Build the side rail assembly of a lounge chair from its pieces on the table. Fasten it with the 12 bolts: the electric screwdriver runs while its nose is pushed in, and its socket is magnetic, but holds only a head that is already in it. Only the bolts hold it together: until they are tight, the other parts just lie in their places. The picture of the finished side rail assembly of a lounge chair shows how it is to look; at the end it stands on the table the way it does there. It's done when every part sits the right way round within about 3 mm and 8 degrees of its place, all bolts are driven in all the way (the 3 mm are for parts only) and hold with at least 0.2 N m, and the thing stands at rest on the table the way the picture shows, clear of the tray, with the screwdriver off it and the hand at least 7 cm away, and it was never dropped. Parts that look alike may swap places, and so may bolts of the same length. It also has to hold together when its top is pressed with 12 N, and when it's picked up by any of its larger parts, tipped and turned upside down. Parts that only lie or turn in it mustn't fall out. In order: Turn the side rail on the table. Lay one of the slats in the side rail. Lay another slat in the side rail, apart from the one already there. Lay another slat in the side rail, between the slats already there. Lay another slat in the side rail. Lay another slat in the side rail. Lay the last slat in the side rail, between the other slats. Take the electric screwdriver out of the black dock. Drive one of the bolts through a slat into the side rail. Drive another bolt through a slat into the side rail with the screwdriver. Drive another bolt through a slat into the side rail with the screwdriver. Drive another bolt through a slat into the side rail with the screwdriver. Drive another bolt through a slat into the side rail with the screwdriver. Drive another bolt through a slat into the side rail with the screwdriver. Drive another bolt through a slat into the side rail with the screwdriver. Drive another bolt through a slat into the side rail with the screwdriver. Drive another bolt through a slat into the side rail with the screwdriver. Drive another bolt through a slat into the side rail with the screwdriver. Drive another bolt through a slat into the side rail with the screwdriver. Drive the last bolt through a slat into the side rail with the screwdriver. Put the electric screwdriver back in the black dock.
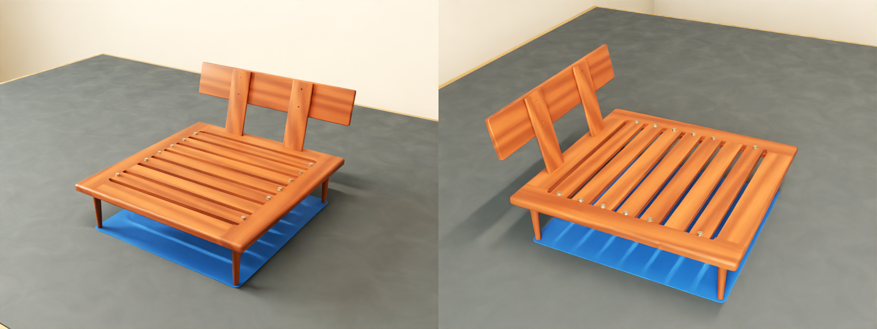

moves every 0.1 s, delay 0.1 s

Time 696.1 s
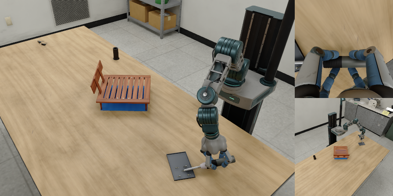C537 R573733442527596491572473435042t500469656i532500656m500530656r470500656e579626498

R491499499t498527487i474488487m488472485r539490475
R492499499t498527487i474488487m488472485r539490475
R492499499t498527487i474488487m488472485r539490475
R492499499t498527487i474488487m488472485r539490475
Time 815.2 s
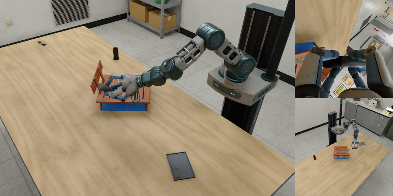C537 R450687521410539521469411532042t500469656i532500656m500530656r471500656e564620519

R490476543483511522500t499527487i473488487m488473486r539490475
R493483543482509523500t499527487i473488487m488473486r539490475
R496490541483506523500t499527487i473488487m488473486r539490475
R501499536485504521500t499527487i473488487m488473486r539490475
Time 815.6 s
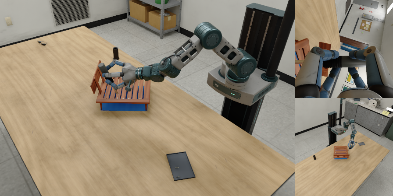C537 R447679539405514526503418557042t500469656i532500656m500530656r471500656e561623524

R503506530487502518500t499527487i473488487m488473486r539490475
R504512519491501513500t499527487i473488487m488473486r539490475
R504516512495500508500t499527487i473488487m488473486r539490475
R502514504498500504500t498527487i473488487m488473486r539490475
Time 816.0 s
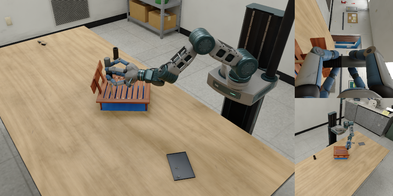C537 R448683549404499527519429568042t500469656i532500656m500530656r471500656e556632527

R501511501t498527487i473488487m488473486r539490475
Rt498527487i473488487m488473486r539490475
R501501500t498527487i473488487m488473486r539490475
Rt498527487i473488487m488473486r539490475
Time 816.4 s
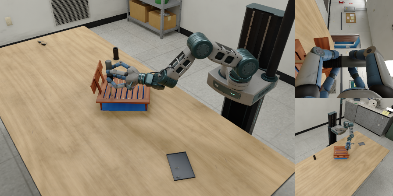C537 R449686549404498527520429568042t500469656i532500656m500530656r471500656e555635526

Rt498527487i473488487m488473486r539490475
Rt498527487i473488487m488473486r539490475
Rt498527487i473488487m488473486r539490475
Rt498527487i473488487m488473486r539490475
Rt498527487i473488487m488473486r539490475
Rt498527487i473488487m488473486r539490475
Rt498527487i473488487m488473486r539490475
Rt498527487i473488487m488473486r539490475
Rt498527487i473488487m488473486r539490475
Rt498527487i473488487m488473486r539490475
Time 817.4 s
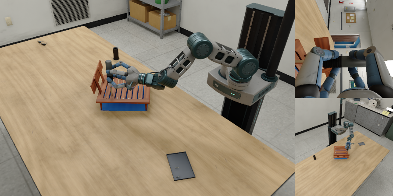C537 R449686549404498527520429568042t500469656i532500656m500530656r471500656e555635526

Rt498527487i473488487m488473486r539490475
Rt498527487i473488487m488473486r539490475
Rt498527487i473488487m488473486r539490475
Rt498527487i473488487m488473486r539490475
Rt498527487i473488487m488473486r539490475
Rt498527487i473488487m488473486r539490475
Rt498527487i473488487m488473486r539490475
Rt498527487i473488487m488473486r539490475
Rt498527487i473488487m488473486r539490475
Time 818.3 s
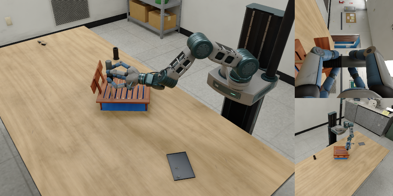C537 R449686549404498527520429568042t500469656i532500656m500530656r471500656e555635526

Rt498527487i473488487m488473486r539490475
Rt498527487i473488487m488473486r539490475
Rt498527487i473488487m488473486r539490475
Rt498527487i473488487m488473486r539490475
Rt498527487i473488487m488473486r539490475
Rt498527487i473488487m488473486r539490475
Rt498527487i473488487m488473486r539490475
Rt498527487i473488487m488473486r539490475
R500500501t498527487i473488487m488473486r539490475
Rt498527487i473488487m488473486r539490475
R499500501t498527487i473488487m488473486r539490475
Rt498527487i473488487m488473486r539490475
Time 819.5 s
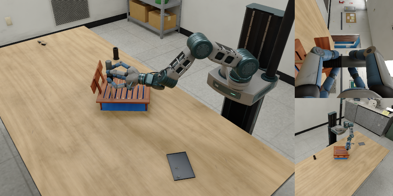C537 R449686549404498527520429568042t500469656i532500656m500530656r471500656e555635526

R500499499t498527487i473488487m488473486r539490475
R501499499t498527487i473488487m488473486r539490475
Rt498527487i473488487m488473486r539490475
R500501501t498527487i473488487m488473486r539490475
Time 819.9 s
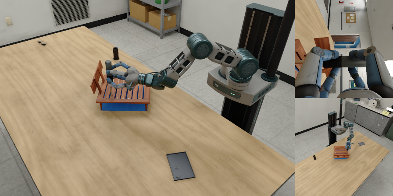C537 R449686549404498527520429568042t500469656i532500656m500530656r471500656e555635526

Rt498527487i473488487m488473486r539490475
R500501500t498527487i473488487m488473486r539490475
R500501499t498527487i473488487m488473486r539490475
R500502499t498527487i473488487m488473486r539490475
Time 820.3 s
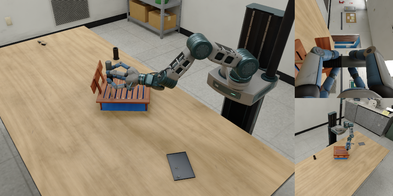C537 R449687549404498527520429568042t500469656i532500656m500530656r471500656e555635526

R500502499t498527487i473488487m488473486r539490475
R501501500t498527487i473488487m488473486r539490475
R502501501t498527487i473488487m488473486r539490475
Rt498527487i473488487m488473486r539490475
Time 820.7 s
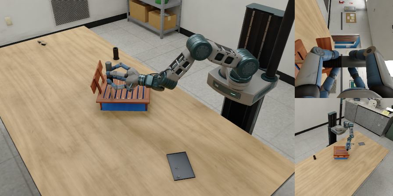C537 R449688549404498527520429568042t500469656i532500656m500530656r471500656e555636526

R499500501t498527487i473488487m488473486r539490475
R498499500t498527487i473488487m488473486r539490475
R499500498t498527487i473488487m488473486r539490475
R501500499t498527487i473488487m488473486r539490475
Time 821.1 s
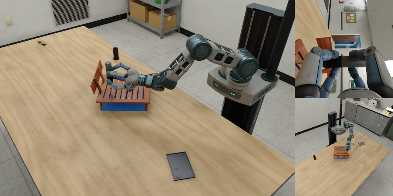C537 R448688549404498527520429568042t500469656i532500656m500530656r471500656e554637526

R502499501t498527487i473488487m488473486r539490475
R501500503t498527487i473488487m488473486r539490475
R498500500t498527487i473488487m488473486r539490475
Rt498527487i473488487m488473486r539490475
